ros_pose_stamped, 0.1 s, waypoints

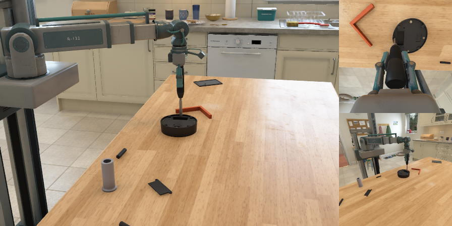R 576 306 195, 2 1 -100, 9 -100 -1, 33. Base. Camera 945 -1278 674, -24 90 -36, 97 25 -2
pose: {position: {x: 0.5757, y: 0.3059, z: 0.1953}, orientation: {x: -0.999, y: -0.045, z: -0.009, w: 0.007}}
gripper: {position: 0.0327}
base: {forward: 0.0000, left: 0.0000, turn_left: 0.000}

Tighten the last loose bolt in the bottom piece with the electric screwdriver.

pose: {position: {x: 0.5762, y: 0.3083, z: 0.1814}, orientation: {x: -0.999, y: -0.045, z: -0.011, w: 0.008}}
gripper: {position: 0.0006}
base: {forward: 0.0000, left: -0.0001, turn_left: 0.000}
